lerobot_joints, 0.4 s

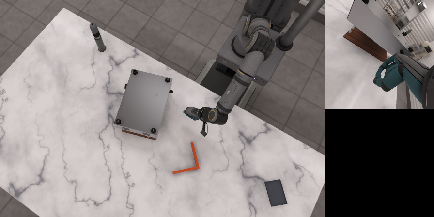R joints -18 46 -14 86 -30 61 117, 525 -46 854, -3 -1 -100, -5 -100 1, 0, tips 15 34 90, 16 45 91, 6 38 54. Torso joints 537. Base. Camera 905 38 2072, -27 -17 -95, -54 84 0
{"j1.pos": -17.9, "j2.pos": 46.1, "j3.pos": -14.3, "j4.pos": 85.6, "j5.pos": -30.3, "j6.pos": 61.4, "j7.pos": 117.0, "grip.pos": 0, "thumb_x.pos": 15.4, "thumb_y.pos": 34.2, "thumb_z.pos": 90.0, "index_x.pos": 16.3, "index_y.pos": 45.1, "index_z.pos": 90.9, "middle_x.pos": 5.7, "middle_y.pos": 37.8, "middle_z.pos": 53.7, "t1.pos": 537.4, "forward.pos": 0.0, "left.pos": 0.0, "turn_left.pos": 0.0}

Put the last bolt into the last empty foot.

{"j1.pos": -11.4, "j2.pos": 35.6, "j3.pos": -16.9, "j4.pos": 90.2, "j5.pos": -32.7, "j6.pos": 60.4, "j7.pos": 103.1, "grip.pos": 0, "thumb_x.pos": 15.7, "thumb_y.pos": 37.0, "thumb_z.pos": 88.7, "index_x.pos": 16.7, "index_y.pos": 42.2, "index_z.pos": 89.1, "middle_x.pos": 5.7, "middle_y.pos": 37.8, "middle_z.pos": 53.7, "t1.pos": 537.3, "forward.pos": 0.0, "left.pos": 0.1, "turn_left.pos": 0.0}
